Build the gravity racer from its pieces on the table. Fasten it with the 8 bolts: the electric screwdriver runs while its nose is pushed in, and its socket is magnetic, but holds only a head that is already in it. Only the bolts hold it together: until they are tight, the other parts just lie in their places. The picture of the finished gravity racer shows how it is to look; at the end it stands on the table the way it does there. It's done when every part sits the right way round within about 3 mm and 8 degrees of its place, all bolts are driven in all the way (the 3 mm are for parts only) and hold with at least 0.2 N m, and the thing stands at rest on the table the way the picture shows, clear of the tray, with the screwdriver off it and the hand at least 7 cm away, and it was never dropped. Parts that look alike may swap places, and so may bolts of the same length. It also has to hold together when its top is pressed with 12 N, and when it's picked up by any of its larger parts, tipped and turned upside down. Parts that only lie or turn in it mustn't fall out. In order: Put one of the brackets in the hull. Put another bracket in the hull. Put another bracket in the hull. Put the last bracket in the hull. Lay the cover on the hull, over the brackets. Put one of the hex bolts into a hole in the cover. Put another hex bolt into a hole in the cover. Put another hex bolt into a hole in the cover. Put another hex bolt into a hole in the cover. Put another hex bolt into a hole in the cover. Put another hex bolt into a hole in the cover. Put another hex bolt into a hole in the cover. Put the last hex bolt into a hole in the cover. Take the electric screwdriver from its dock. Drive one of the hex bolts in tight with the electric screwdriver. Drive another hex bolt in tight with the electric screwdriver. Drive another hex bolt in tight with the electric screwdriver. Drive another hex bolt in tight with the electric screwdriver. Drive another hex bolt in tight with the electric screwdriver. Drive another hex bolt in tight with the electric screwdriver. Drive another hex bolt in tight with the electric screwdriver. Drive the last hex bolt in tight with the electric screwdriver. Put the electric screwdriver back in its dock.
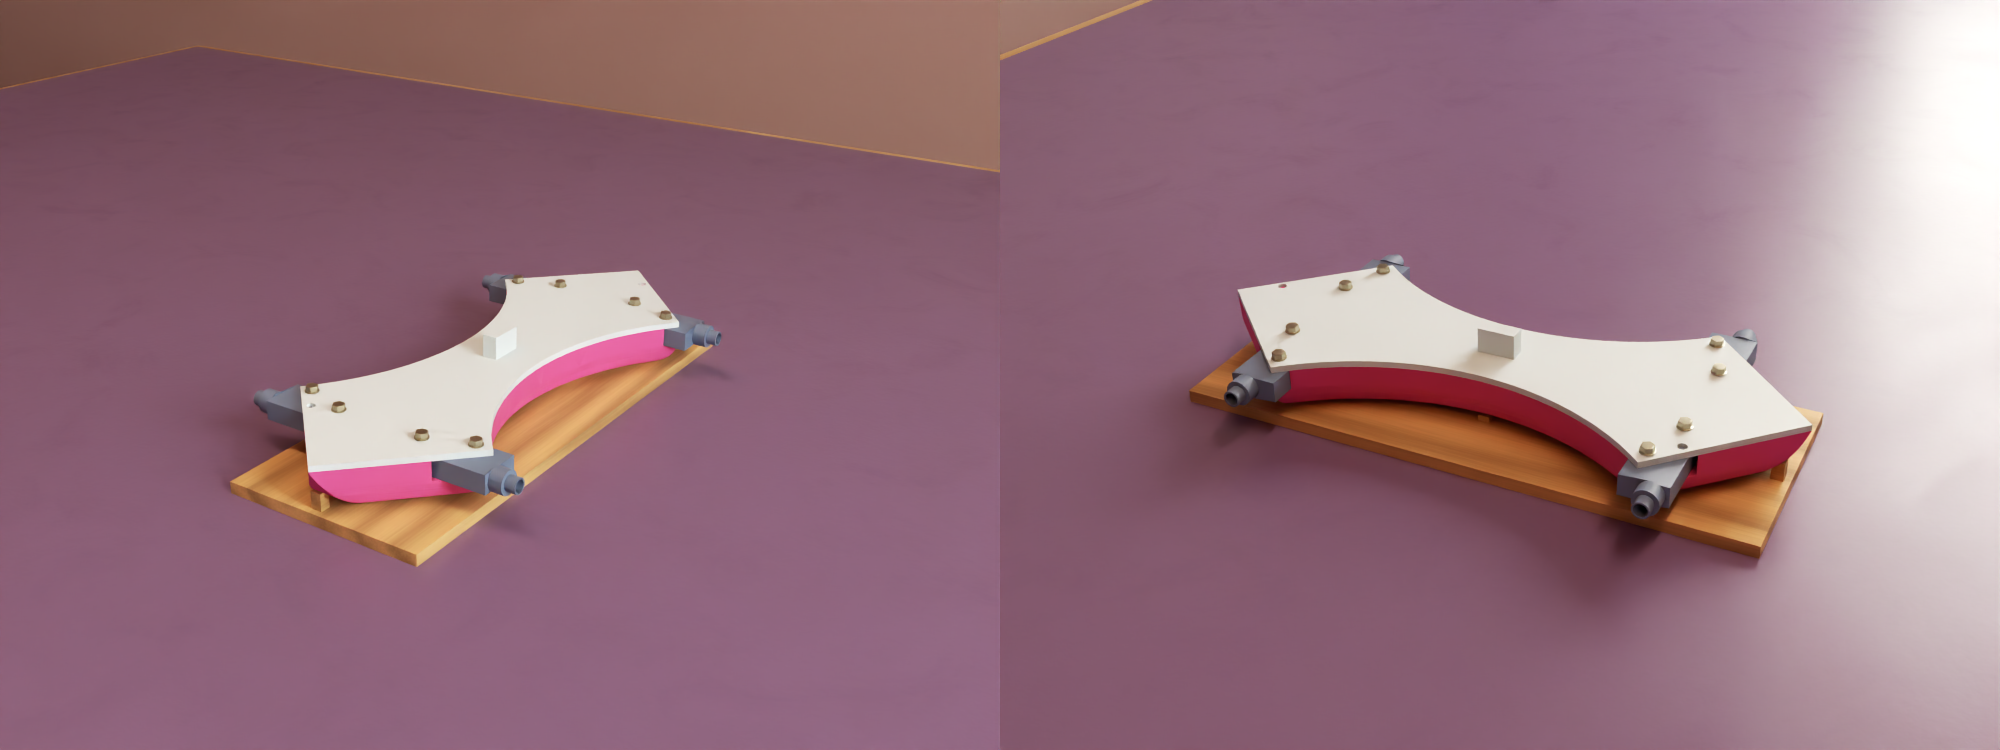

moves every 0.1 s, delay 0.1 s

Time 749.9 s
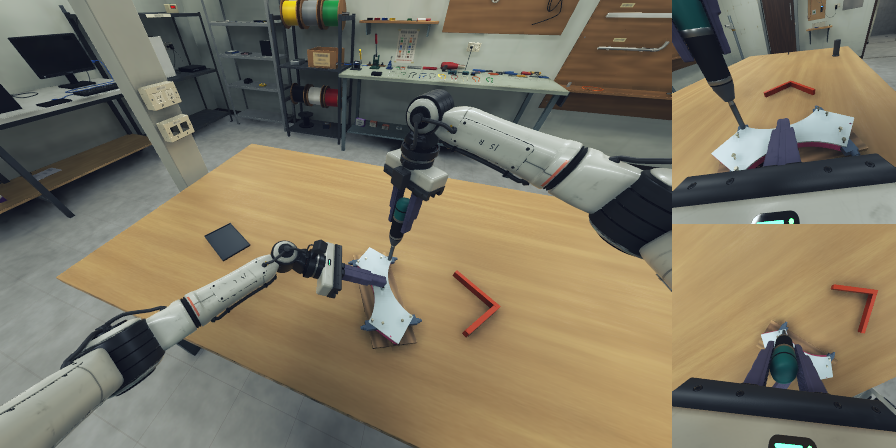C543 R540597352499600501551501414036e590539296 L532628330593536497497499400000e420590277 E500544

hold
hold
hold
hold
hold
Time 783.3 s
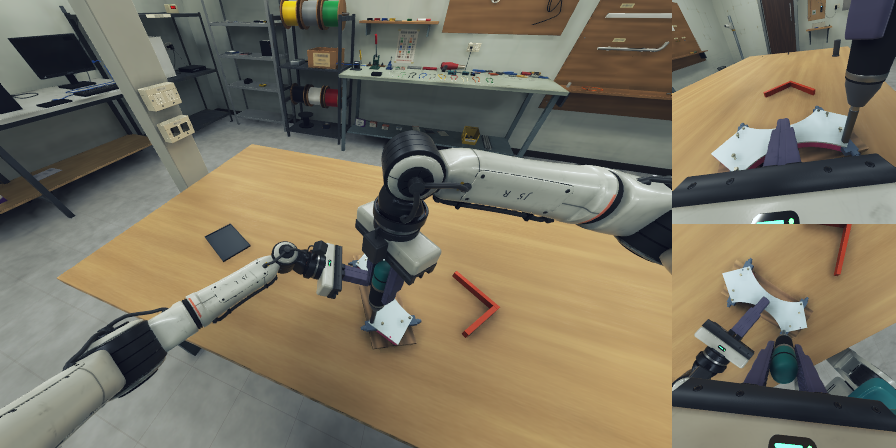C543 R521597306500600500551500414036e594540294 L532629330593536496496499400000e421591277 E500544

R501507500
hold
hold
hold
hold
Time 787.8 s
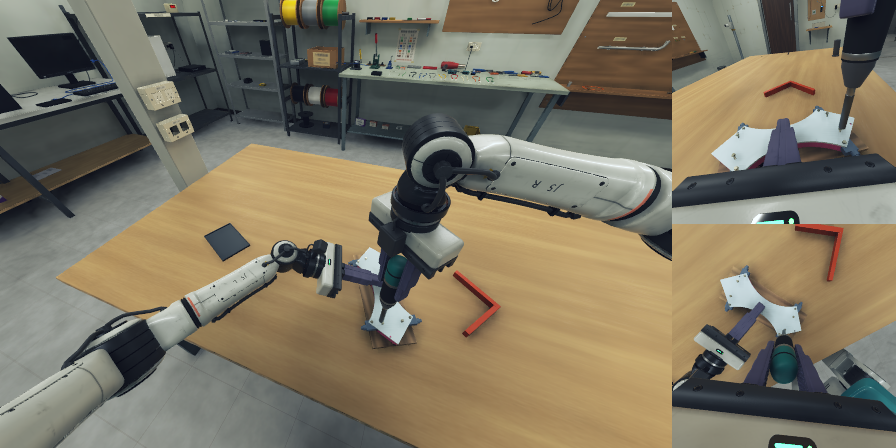C543 R526592305500600499550500414036e598538292 L532628330593536496496499400000e420590277 E500544

L499506500
hold
R500499501
hold
hold
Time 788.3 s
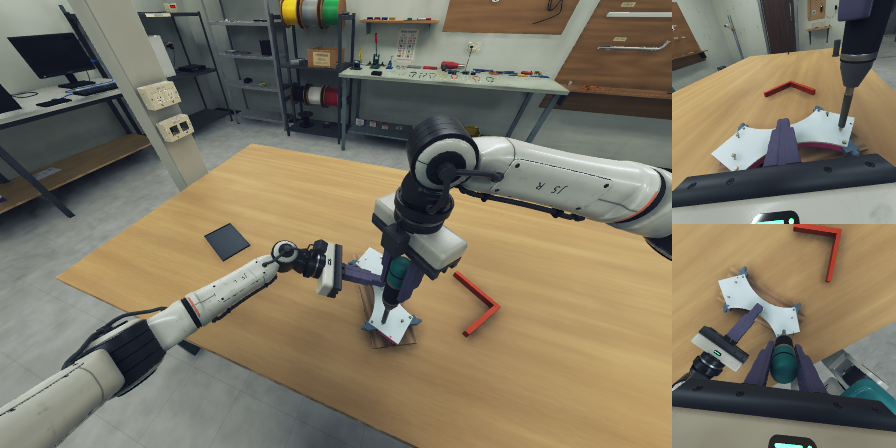C543 R527592305500600499550500414036e600538291 L532628330593536496496499400000e421590277 E500544

hold
hold
hold
hold
hold
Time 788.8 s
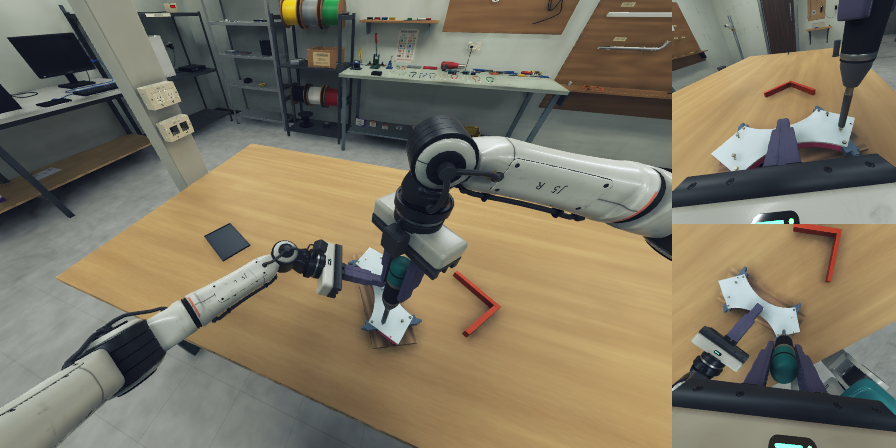C543 R527592305500600499550500414036e600538291 L532628330593536496496499400000e421590277 E500544

hold
hold
hold
hold
hold
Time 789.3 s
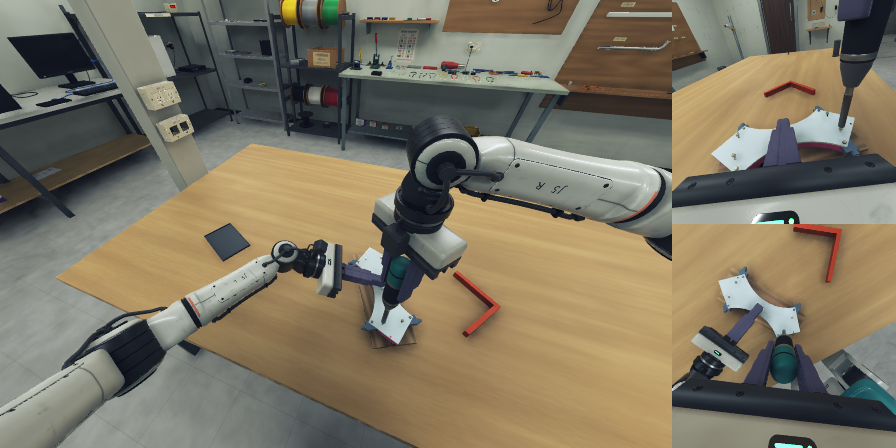C543 R527592305500600499550500414036e600538291 L532628330593536496496499400000e421590277 E500544

hold
hold
hold
hold
hold
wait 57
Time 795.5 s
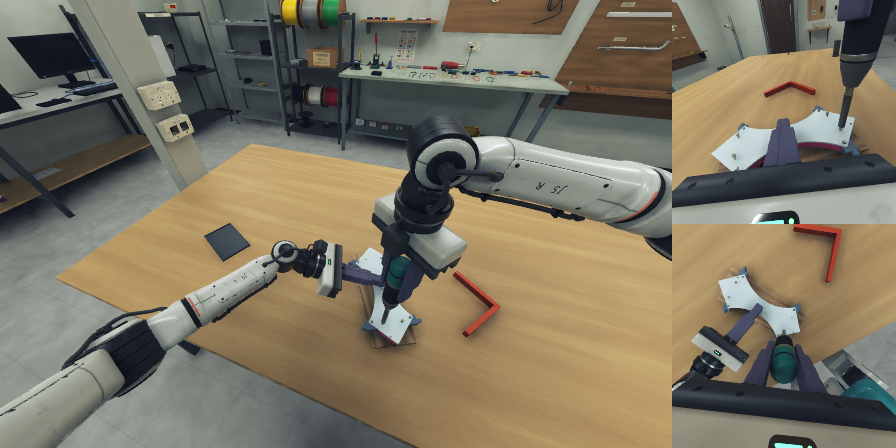C543 R527592305500600499550500414036e600538291 L532628330593536496496499400000e421590277 E500544

hold
hold
hold
hold
hold
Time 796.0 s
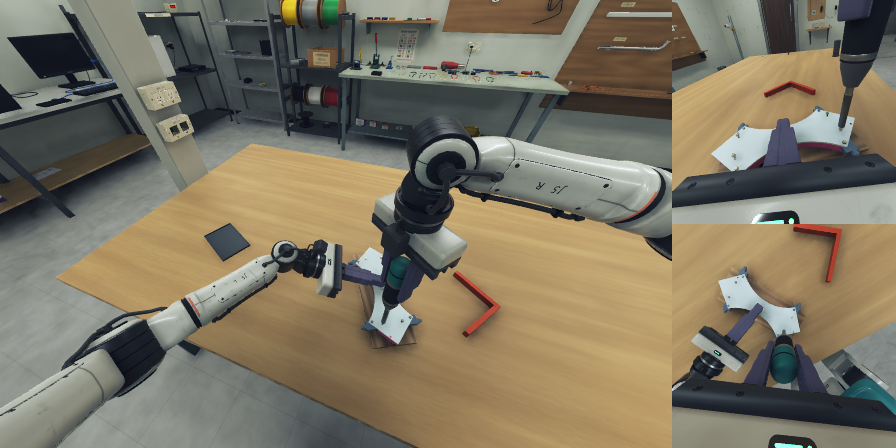C543 R527592305500600499550500414036e600538291 L532628330593536496496499400000e421590277 E500544

hold
hold
R500500500
R500503500
R500504500
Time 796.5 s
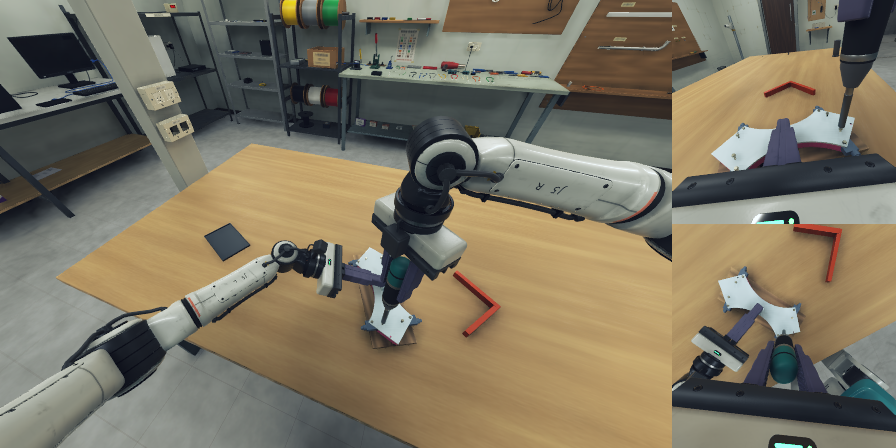C543 R527593305500600499550500414036e600539291 L532628330593536496496499400000e421590277 E500544

R500503500
R500504501
R500505501
R500505501
R500505500
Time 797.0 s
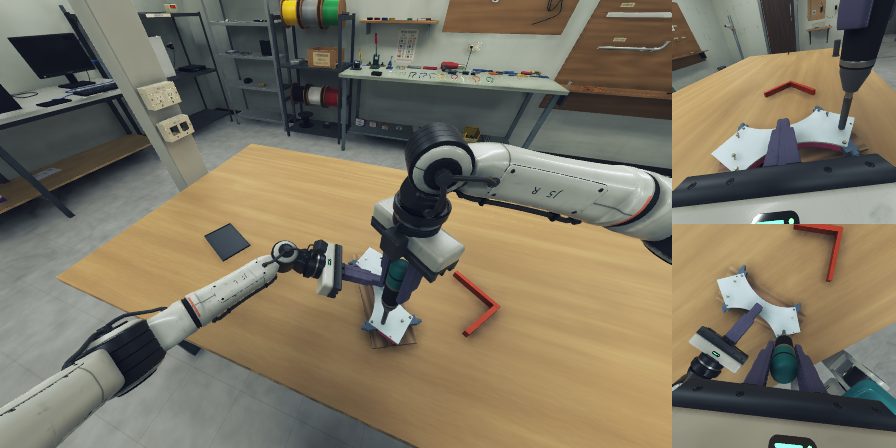C543 R527594305500600499551500414036e600539291 L532628330593536496497499400000e421590277 E500544

R500505500
R501504500
R501505500
R500505500
R500505501
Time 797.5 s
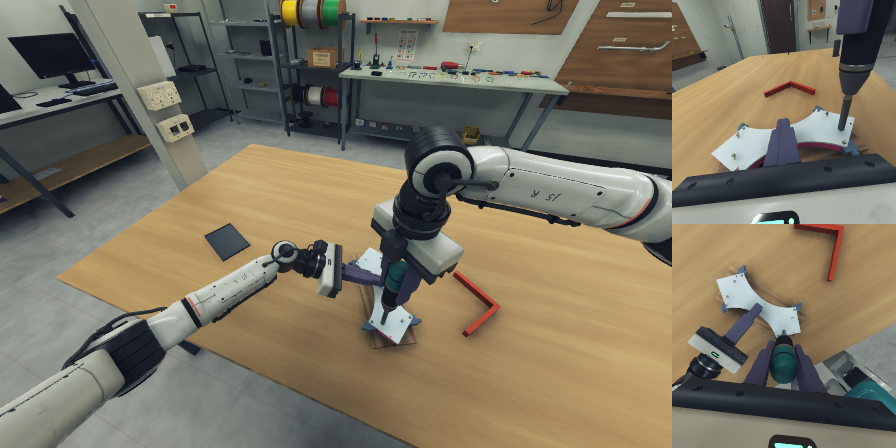C543 R527595305500600500550500414036e600540291 L532628330593536496496499400000e421590277 E500544

R501506501
R501506500
hold
R500507500
hold
